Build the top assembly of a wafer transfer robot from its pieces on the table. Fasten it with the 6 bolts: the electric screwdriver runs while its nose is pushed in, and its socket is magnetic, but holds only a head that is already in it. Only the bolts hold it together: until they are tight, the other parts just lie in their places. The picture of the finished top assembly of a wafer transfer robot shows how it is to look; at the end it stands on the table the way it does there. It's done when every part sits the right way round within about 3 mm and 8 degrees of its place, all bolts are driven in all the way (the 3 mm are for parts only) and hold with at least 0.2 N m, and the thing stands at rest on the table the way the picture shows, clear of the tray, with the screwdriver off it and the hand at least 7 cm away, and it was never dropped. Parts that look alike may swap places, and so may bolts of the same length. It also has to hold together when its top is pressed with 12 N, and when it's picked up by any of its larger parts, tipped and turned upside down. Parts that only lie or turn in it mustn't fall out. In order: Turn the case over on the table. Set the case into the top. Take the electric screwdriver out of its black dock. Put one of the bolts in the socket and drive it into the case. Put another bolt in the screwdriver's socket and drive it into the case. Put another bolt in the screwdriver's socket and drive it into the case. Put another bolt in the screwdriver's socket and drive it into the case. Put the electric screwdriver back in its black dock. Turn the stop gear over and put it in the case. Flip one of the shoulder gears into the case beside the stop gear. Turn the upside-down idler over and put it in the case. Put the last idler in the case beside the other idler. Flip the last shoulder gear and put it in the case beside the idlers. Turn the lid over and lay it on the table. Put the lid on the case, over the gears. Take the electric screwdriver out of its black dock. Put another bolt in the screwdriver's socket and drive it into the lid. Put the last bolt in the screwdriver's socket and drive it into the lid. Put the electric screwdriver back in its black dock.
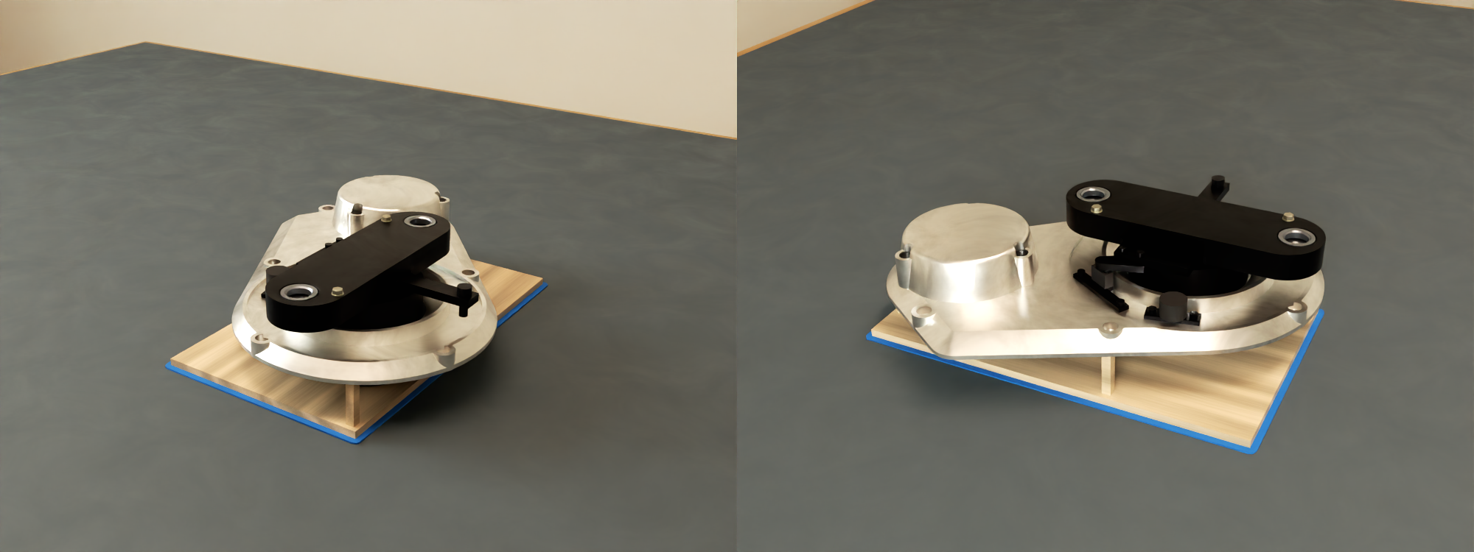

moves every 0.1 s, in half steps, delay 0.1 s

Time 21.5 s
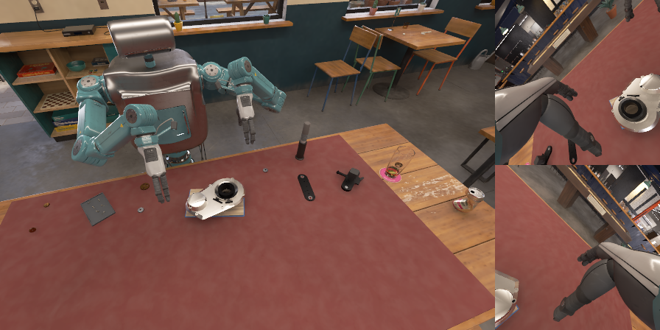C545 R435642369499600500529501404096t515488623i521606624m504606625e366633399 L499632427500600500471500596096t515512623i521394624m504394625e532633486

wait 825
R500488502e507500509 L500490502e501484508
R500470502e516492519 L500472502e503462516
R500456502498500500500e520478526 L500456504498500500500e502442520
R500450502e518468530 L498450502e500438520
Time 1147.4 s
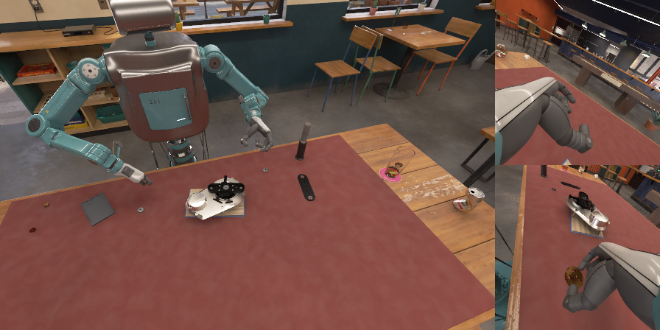C545 R385697420498592538588520457022t517521607i517572608m506545563e298640440 L505639408457538418411498545033t515486609i516420610m506456574e514653524

R515486485534520507500 L445524505500510500500
R513488485532520507500 L445522505500508500500
R513488485532520507500 L446524503500508500500
R515488487532522507500 L446524501500510500500
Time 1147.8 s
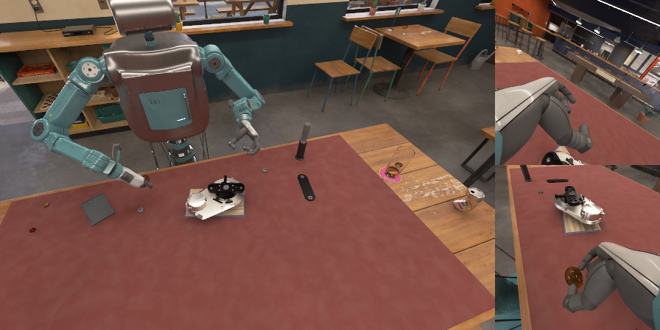C545 R388693417501580559580535451022t517521607i517572608m506545563e304642435 L493644409453538420414498551033t515486609i516420610m506456574e510657525

R515488487532522507500 L446522499500510500500
R513490487532520507500 L444520499498508500500
R513490487532520507500 L444520501498508500500e474518498
R513490487531520509500 L444522503500508500500
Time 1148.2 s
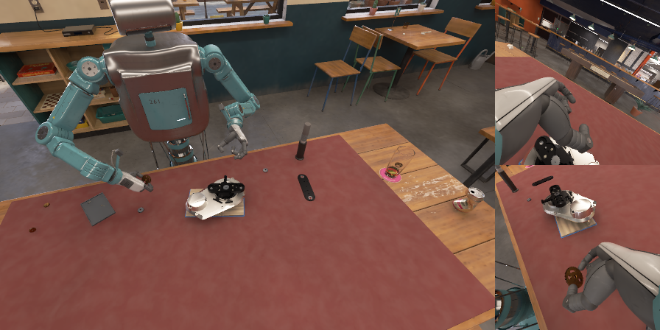C545 R391690415508564576570551450022t517521607i517572608m506545563e310643432 L481649410448537423417499556033t515486609i516420610m506456574e503662524

R515492487532520507500 L444524503500508500500
R515492487532520507500 L442524501500510500500
R515492487532520507500 L442522499500510500500
R515490489532520507500 L444522499500508498500
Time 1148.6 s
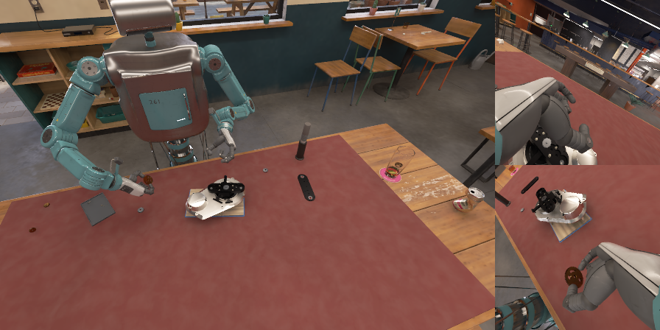C545 R395688413517546587559566454022t517521607i517572608m506545563e316645429 L469654410443537427421499561033t515486609i516420610m506456574e497665524

R515490489532522507500 L446524501500508500500e474512498
R515492489532522507500 L444522501500508500500
R515494491532520507500 L444520501500510500500
R515492491532520507500 L444520501500510500500
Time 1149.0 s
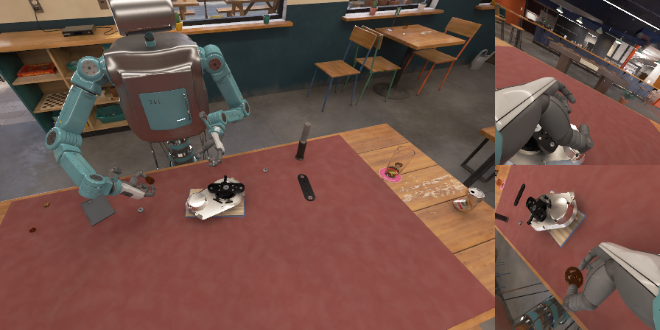C545 R398685411529525592549579463022t517521607i517572608m506545563e321646427 L457658410439538430424500566033t515486609i516420610m506456574e490669524

R515492491532520507500t499506498 L446522501500508500500
R515492491532520507500 L446524501500508500500
R515494491532520507500 L446524501500508500500
R515494491534520507500 L446524499500508500500e476506496
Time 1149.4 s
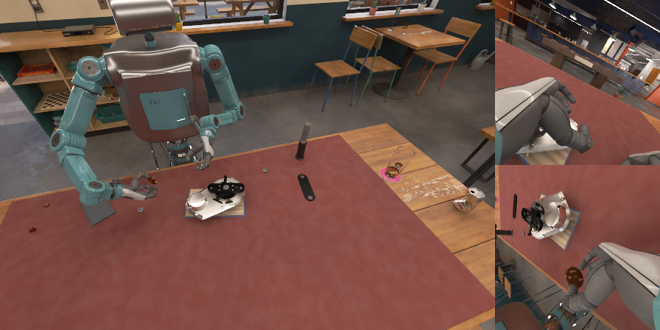C545 R402682409542506590540588476022t516521607i517572608m506545563e324647426 L445663410435538434429500570033t515486609i516420610m506456574e483671523

R515494493534522507500 L446524497500508500500
R517492493532522507500 L446522495500510500500
R516492495532520507500t501505498 L446522495500510500500
R516490495532520507500 L448522496500508500500
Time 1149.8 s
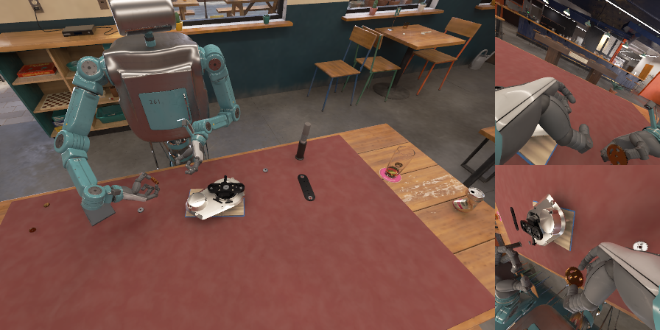C545 R406680407556487582533594492022t516521607i517572608m506545563e327649427 L433668410431538438433500574033t515486609i516420610m506456574e478672522

R516490495532520507500 L452520494500506500500
R516492497532520507500 L456518492500506500500
R516494501530520507500e493506507 L464514493500506500500
R516494501524516504500 L472512494500506500500
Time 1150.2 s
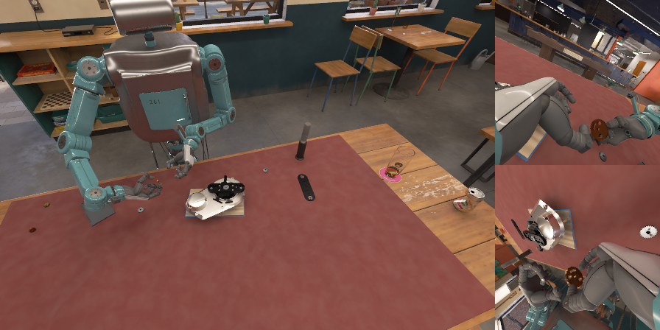C545 R410678406568473568528595510022t517521607i517572608m506545563e328650428 L422672409428538442437500578033t515486609i516420610m506456574e471674520

R510494501518512504500 L478508496
R506496501512508503500 L484506497500502500500
R502498500506504501500
hold
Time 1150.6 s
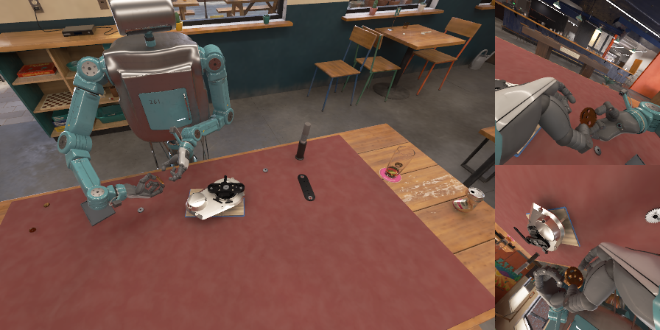C545 R413676405575466557527594521022t517521607i517572608m506545563e326651430 L417674408426538444439500580033t515486609i516420610m506456574e469674518

hold
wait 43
Ri501493498
hold
hold
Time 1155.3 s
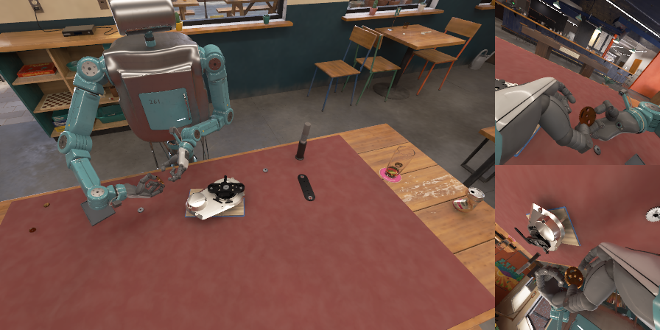C545 R413676405575466556527594521022t517521607i517572608m506545563e327651430 L417674408426538444440500580033t515486609i516420610m506456574e469674518

hold
hold
hold
hold
hold
hold
hold
hold
hold
hold
hold
hold
hold
hold
hold
hold
hold
hold
hold
hold
Ri501493497
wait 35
Rt499505498
hold
hold
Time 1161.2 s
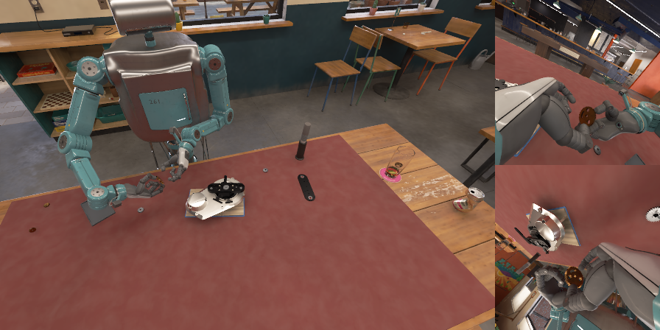C545 R413676405575466556527594521022t516521607i517572608m506545563e327651430 L417674408426538444440500580033t515486609i516420610m506456574e469674518

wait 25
Rt500505499
hold
hold
hold
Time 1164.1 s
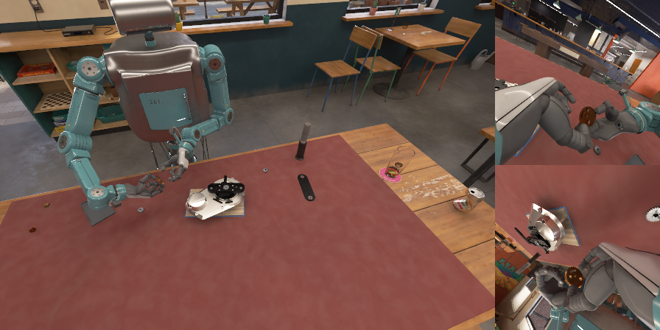C545 R413676405575466556527594521022t516521607i517572608m506545563e327651430 L417674408426538444440500580033t515486609i516420610m506456574e469674518

hold
Rt501506498
hold
hold
hold
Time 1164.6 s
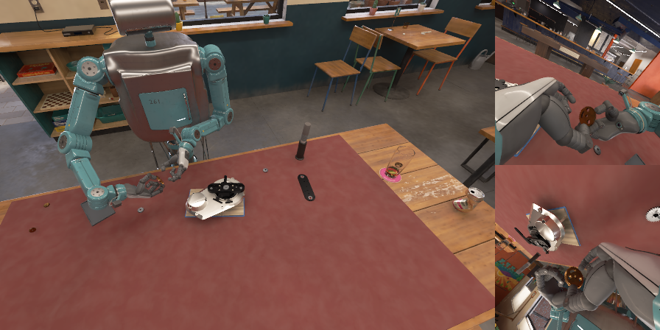C545 R413676405575466556527594521022t516521607i517572608m506545563e327651430 L417674408426538444440500580033t515486609i516420610m506456574e469674518

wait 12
Ri501493498
hold
hold
hold
hold
hold
hold
L496502498
L487510489498494498500
L476516480498490498500e452502494
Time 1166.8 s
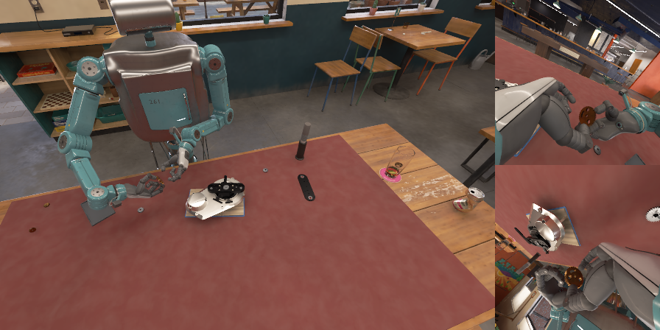C545 R413676405575466556527594521022t516521607i517571608m506545563e327651430 L417675408426538444440500580033t515486609i516420610m506456574e468674518

Rt500506498 L474516478498492498500
L477510482
L489506489
hold
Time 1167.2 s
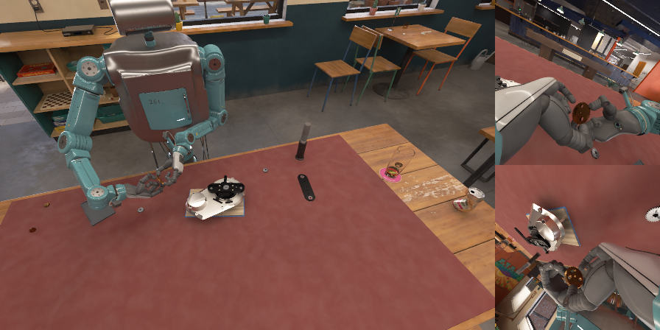C545 R413676405575466556527594521022t516521607i517572608m506545563e326651430 L412678403430538440436502577033t515486609i516420610m506456574e460674516

L500500500
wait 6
Lt500499499i500501499
Lt500497500i500503500m500500499
Lt500497499i500503499m500500497
hold
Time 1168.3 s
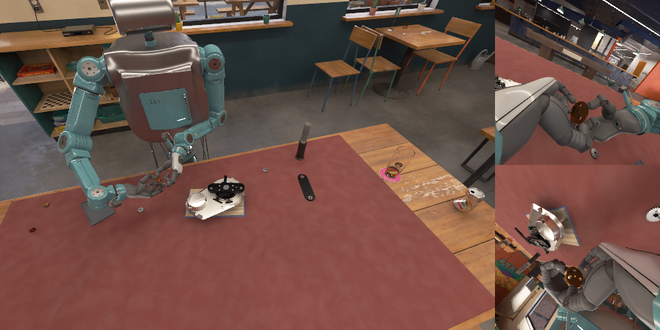C545 R413676405575465556527594521022t516521607i517572608m506545563e327651430 L412678403430538440436502577030t515484609i516422609m506456574e459674516

Lt500498499m500500497
Lm500500497
Lm500500497
Lm500500497
Lt501498499i501502498m500500497
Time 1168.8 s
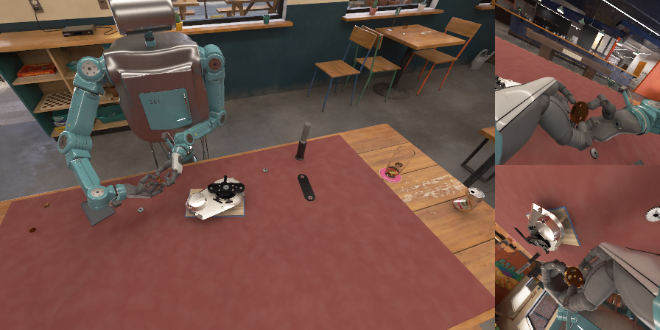C545 R413676405575466556527594521022t516521607i517572608m506545563e327651430 L412678403430538440436502577027t515482608i516423609m506456570e459674516

hold
Lt501500499i500501499m500500501
Lm500500506
Li500503501m500500507
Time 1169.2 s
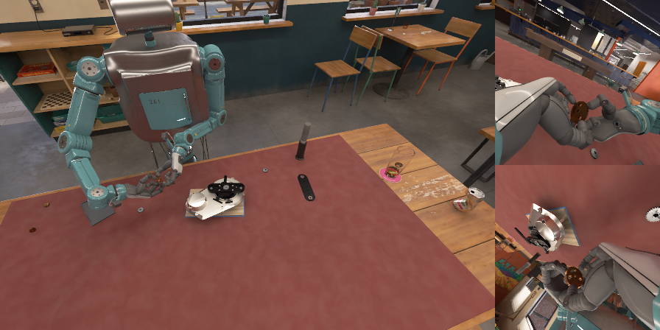C545 R413676405575465556527594521022t516521607i517572608m506545563e327651430 L412678403430538440436502577025t516481607i517425607m506456567e459674516

Li501505500
Li500502500
Lt500497499i500501499
Lt500496499i500501499m500500497
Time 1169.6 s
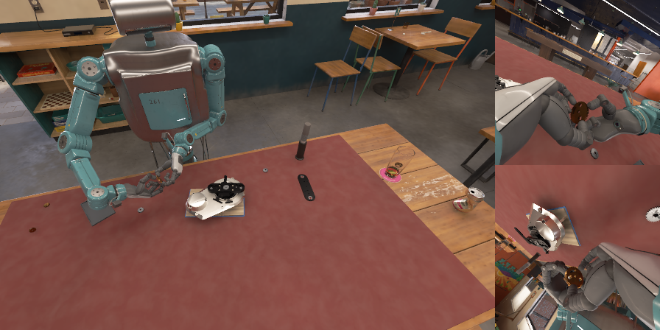C545 R413676405575466556527594521022t516521607i517572608m506545563e326651430 L412678403430538440436502577025t516482607i517427608m506456574e459674516

Li500502499
Lm500500497
Lm500500497
Lt500497500i500503500m500500497
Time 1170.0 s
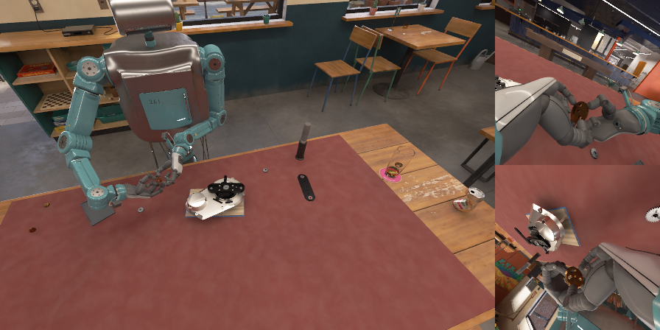C545 R413676405575466556527594521022t516521607i517572608m506545563e327651430 L412678403430538440436502577023t516479606i517428607m506456571e459674516

Lm500500497
Lm500500497
Lt501498500
hold
hold
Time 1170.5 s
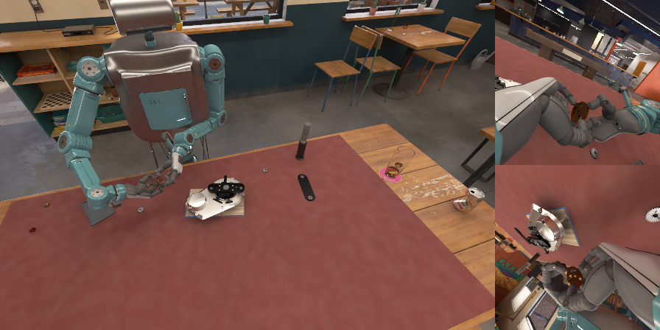C545 R413676405575466556527594521022t517521607i517572608m506545563e327651430 L412678403430538440436502577022t516479606i517428608m506456566e459674516

hold
hold
hold
hold
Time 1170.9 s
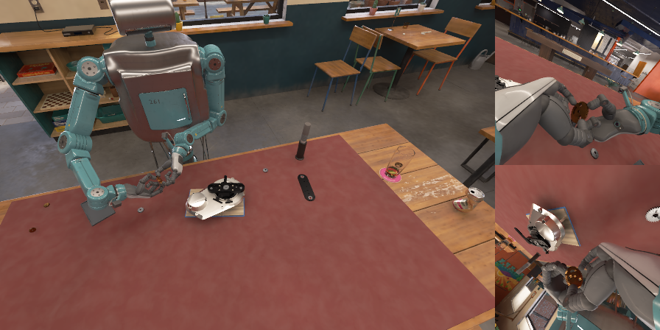C545 R413676405575466556527594521022t517521607i517572608m506545563e327651430 L412678403430538440436502577022t517479606i517428608m506456566e459674516

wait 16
Rt499506498 Lt500498499
hold
hold
hold
hold
hold
hold
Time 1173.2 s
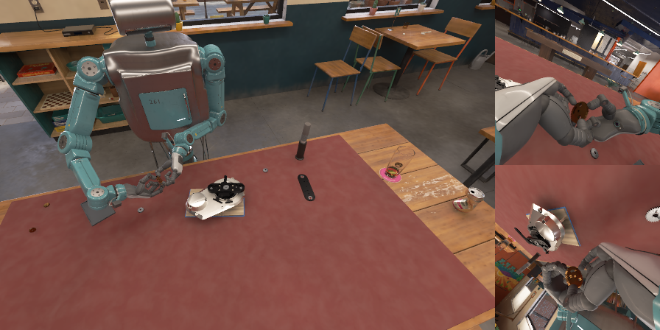C545 R413676405575465556527594521022t516521607i517572608m506545563e327651430 L412678403430538440436502577022t517479606i517428608m506456566e459674516

hold
hold
hold
hold
hold
hold
hold
hold
hold
hold
hold
hold
hold
hold
hold
Li501503499
hold
hold
hold
hold
hold
hold
hold
hold
hold
hold
hold
Lt500499500
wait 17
Rt500506498
hold
hold
hold
hold
hold
hold
Li500503498
hold
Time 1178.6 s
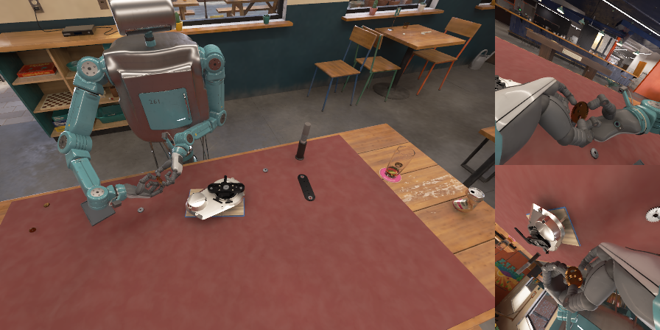C545 R413676405575466556527594521022t516521607i517572608m506545563e327651430 L412678403430538440436502577022t517479606i517428608m506456566e459674516

hold
Li500503499
hold
hold
hold
Lt500498500
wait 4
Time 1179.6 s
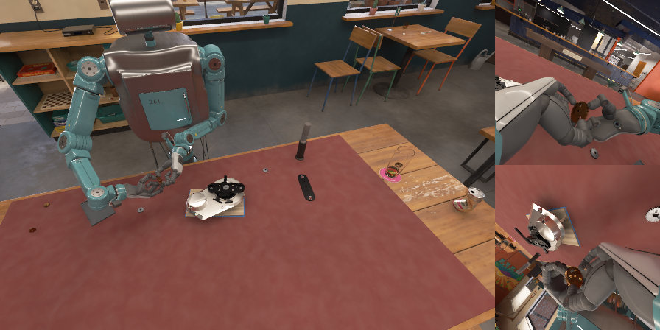C545 R413676405575466556527594521022t516521607i517572608m506545563e327651430 L412678403430538440436502577022t517479607i517428607m506456566e459674516

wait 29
Li500503500
Lt500498499
hold
hold
hold
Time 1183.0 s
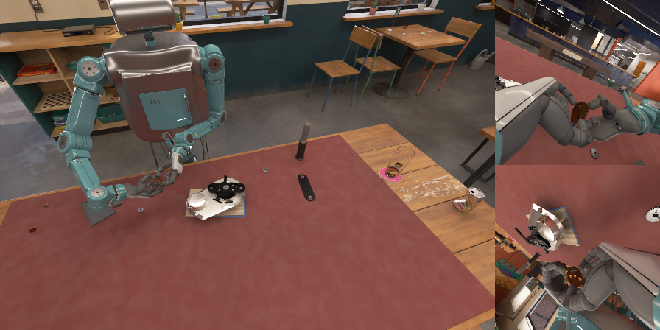C545 R413676405575466556527594521022t516521607i517572608m506545563e327651430 L412678403430538440436502577022t517479606i517428608m506456566e459674516

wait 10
Lt500496499i501505498
Lt500495499m500499498
Lt500494499i501507498
Lm500499498
Lm500500498
hold
Lm500500499
hold
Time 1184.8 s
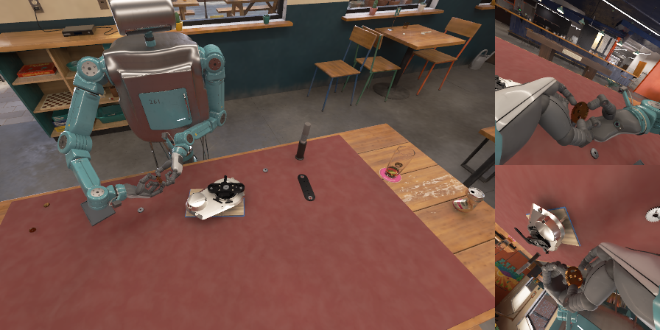C545 R413676405575466556527594521022t516521607i517572608m506545563e327651430 L412678403430538440436502577022t516478606i517428608m506455563e459674516

hold
hold
hold
Lt501494499
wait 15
Li501507497
hold
hold
Li501506497
hold
hold
hold
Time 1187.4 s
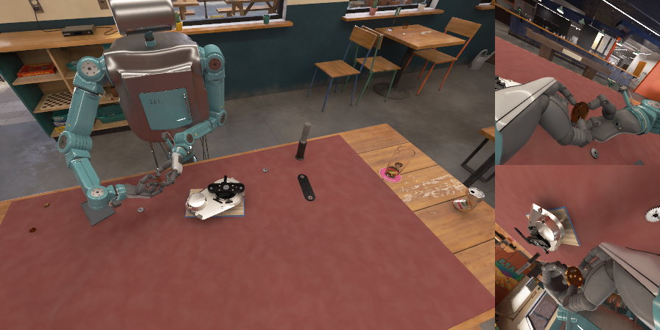C545 R413676405575466556527594521022t516521607i517572608m506545563e327651430 L412678403430538440436502577022t516478606i517428608m506455563e459674516

hold
hold
hold
hold
hold
hold
hold
hold
hold
hold
hold
hold
hold
hold
hold
hold
Lt502494499
hold
hold
Lt501494499
hold
hold
hold
hold
hold
hold
hold
hold
hold
hold
Lt500494499
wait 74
Li501506498
hold
hold
hold
hold
hold
hold
hold
hold
hold
hold
hold
hold
hold
hold
hold
hold
hold
hold
hold
hold
hold
hold
hold
hold
hold
hold
hold
hold
hold
hold
hold
hold
hold
hold
hold
hold
hold
hold
hold
hold
hold
hold
hold
hold
hold
hold
hold
hold
hold
hold
hold
hold
Lt501494499
hold
hold
hold
hold
hold
hold
hold
hold
hold
hold
Rt499506498
hold
hold
hold
hold
hold
hold
hold
hold
hold
hold
hold
hold
hold
hold
hold
hold
hold
hold
hold
hold
hold
hold
hold
hold
hold
hold
hold
hold
hold
hold
Rt500506498
hold
hold
hold
hold
hold
hold
hold
hold
hold
hold
hold
hold
hold
hold
hold
hold
hold
hold
hold
hold
hold
hold
hold
hold
hold
hold
hold
hold
hold
hold
hold
hold
hold
hold
hold
hold
hold
hold
hold
hold
hold
hold
hold
hold
hold
hold
hold
hold
hold
hold
hold
hold
hold
hold
hold
hold
hold
hold
hold
hold
hold
hold
hold
hold
Lt501496499i501505498
Lt500499500i500502500
Lt500501500i500499500
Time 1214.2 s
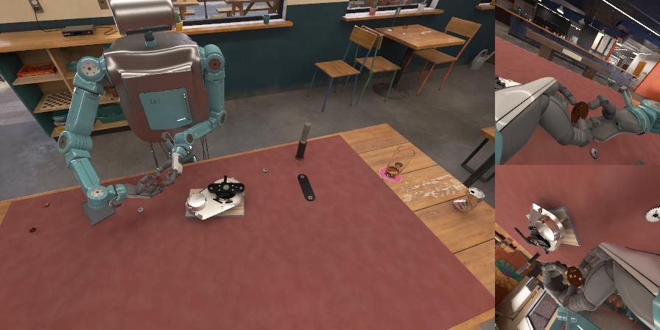C545 R413676405575466556527594521022t516521607i517572608m506545563e327651430 L412678403430538440436502577022t517479606i517428607m506455563e459674516

Lt500502500
Lt500502500i500498500
Lt498503500i500497500
hold
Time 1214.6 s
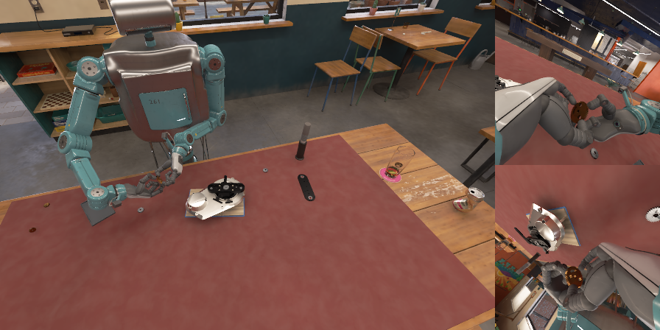C545 R413676405575466557527594521022t516521607i517572608m506545563e327651430 L412678403430538440436502577025t517481606i517427608m506455563e459674516

Lt500502500
Lt500502501i499497500m500501504
Lm500500506
Lt500501500m500500506
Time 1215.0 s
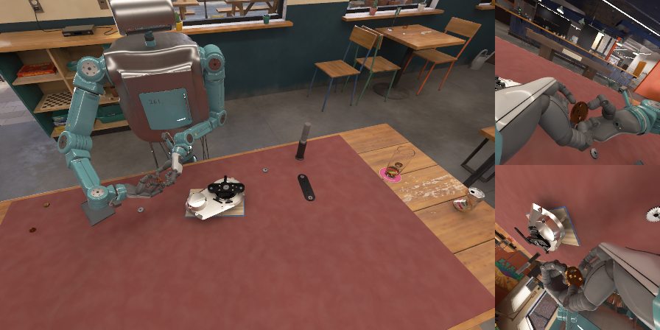C545 R413676405575465556527594521022t516521607i517572608m506545563e327651430 L412678403430538440436502577029t516483607i516423608m506456565e459674516

L500498500502506502500m500500506
L500498500504514504500m500501505
L502500500506516504500m500501504
L502500500506516504500m500500503
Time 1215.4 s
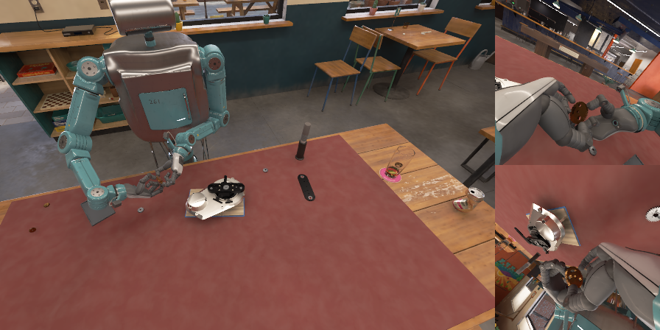C545 R413676405575465556527594521022t516521607i517572608m506545563e326651430 L411678403425538445440500580030t516484607i516422608m506456572e463674514

hold
L502500500500504500500
hold
L500500500
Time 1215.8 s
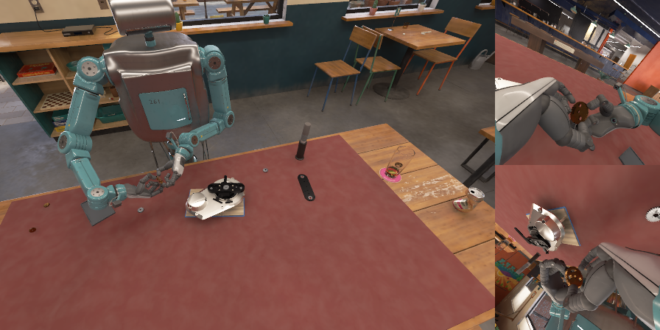C545 R413676405575466556527594521022t516521607i517572608m506545563e327651430 L412678403422537450445498584030t516484607i516422608m506456574e470674511

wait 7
Li500501500
Lt500497500i500503500m500500498
Li500503499m500500497
Lt500497499i500503499m500500497
Lt501497499i501503499m500500497
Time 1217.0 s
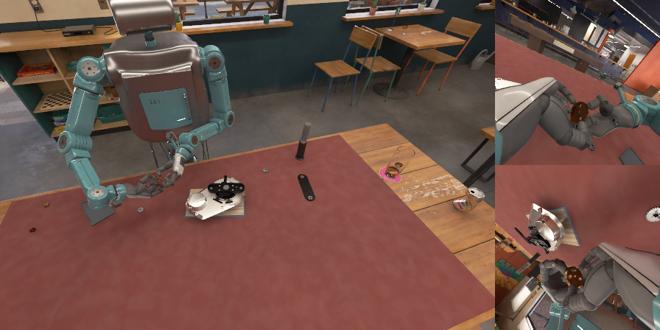C545 R413676405575466556527594521022t516521607i517572608m506545563e327651430 L412678403422537450445498584026t516481607i516425607m506456572e470674511

Li500502500m500500497
Lm500500497
Lt500498500i500502500m500500497
hold
Lm500500498
Lt500497500i500503500
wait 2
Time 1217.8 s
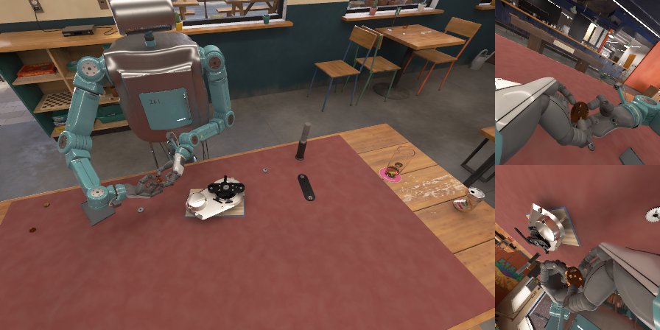C545 R413676405575466556527594521022t516521607i517572608m506545563e327651430 L412678403422537450445498584023t516479606i517427607m506456567e470674511

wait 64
Lt500496499
Li500504499
hold
Li501504499
Lm500500501
hold
hold
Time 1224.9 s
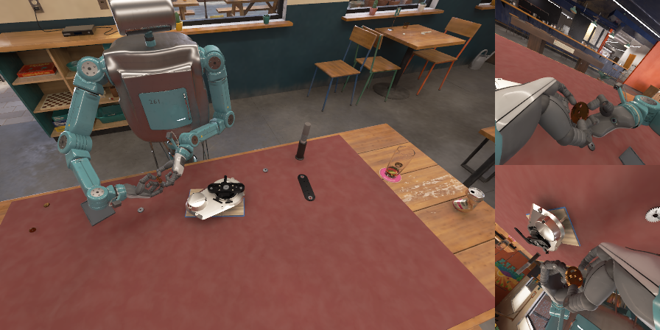C545 R413676405575465556527594521022t516521607i517572608m506545563e327651430 L412678403422537450445498584022t516479606i517427607m506456567e470674511

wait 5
Rt501505499
Ri501494498
Rt500502499i500497499 Lt500495499m500500499
Rt499500500i500501500
Rt500499500
Rt500497500i500502500 Li500505499m500500499
Rt499497500i500503500 Lt501494498i501506498m500499498
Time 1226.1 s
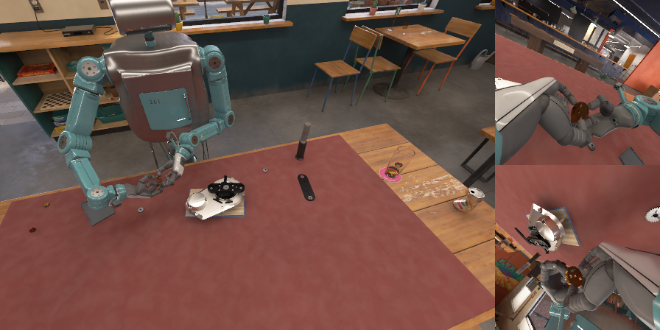C545 R413676405575465556527594521023t516521607i517572608m506545563e326651430 L412678403422537450445497584022t516479606i517427607m506456566e470674511

Rt499496500i499504500
Rt500498500m500499505 Lt501493499m500499498
Ri500501500m500499506 Lm500500498
Rt500497502i499504502m500500506
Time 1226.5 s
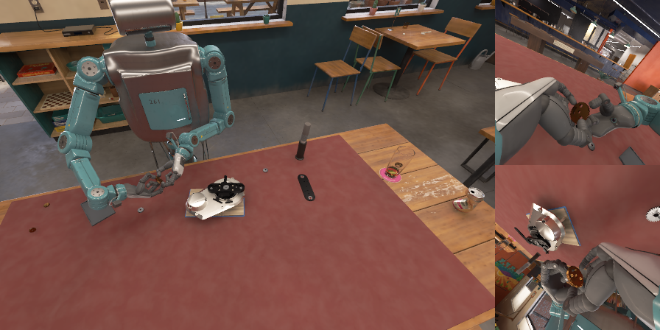C545 R413676405575465556527594521028t515517607i516576608m506545563e327651430 L412678403422537450445498584023t517479606i517427608m506455564e470674511

Rm500500506
Rm500500505
Rm500499505 Lt500494498
R496502498
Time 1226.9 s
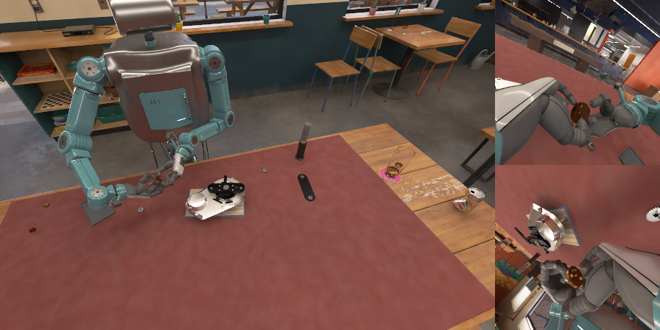C545 R413676405575465556527594521032t515514608i515580610m506544572e327651430 L412678403422537450445498584022t517478607i517427608m506455563e470674511

R491504493
R481508486
R475512482
R481510484
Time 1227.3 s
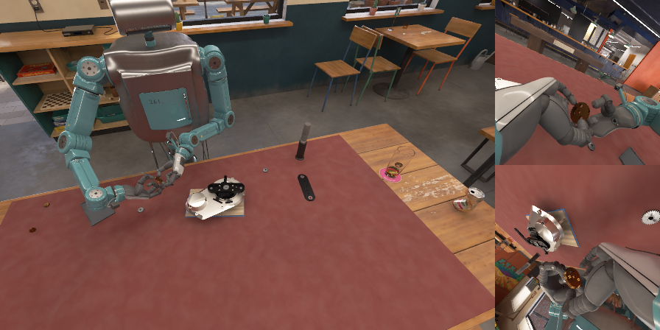C545 R411677404575465556527594521032t515514609i515580610m506543574e327651430 L412678403422537450445498584022t516478607i517427608m506455563e470674511

R491504493
hold
R500500500
hold
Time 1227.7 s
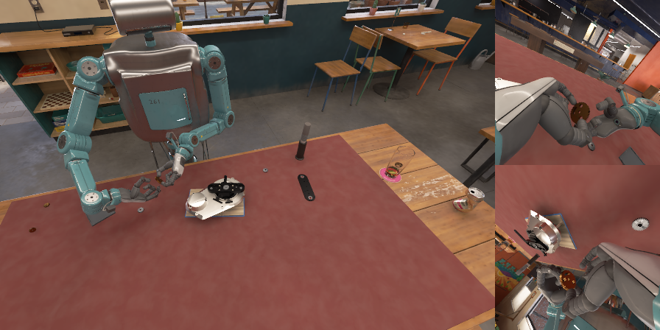C545 R408678402575465556527594521032t515514609i515580610m506543574e327651429 L412678403422537450445498584022t516478607i517427608m506455563e470674511

hold
hold
hold
hold
hold
hold
hold
hold
hold
hold
hold
hold
hold
hold
hold
hold
hold
hold
hold
hold
hold
hold
hold
hold
hold
hold
hold
hold
hold
hold
hold
hold
hold
hold
hold
hold
hold
hold
hold
hold
hold
Lt501493498
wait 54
R494500497 L508498503502500498500
R483502492496498500500 L525494508505502492500
R469502487492496499500 L547490514507502485500
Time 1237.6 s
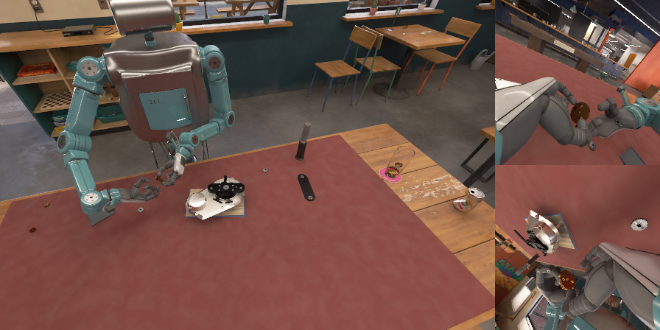C545 R407678402575466557527594521032t515514609i515580610m506543574e327650429 L413677404422539451445497584022t517478607i517427608m506455563e471674511

R461502487486494501500 L569490516512502477500
R457500486480492500500 L583492513516504471500
R453496486474488500500 L592496508519504469500e593468474
R449496486472488500500 L596500506519504467500
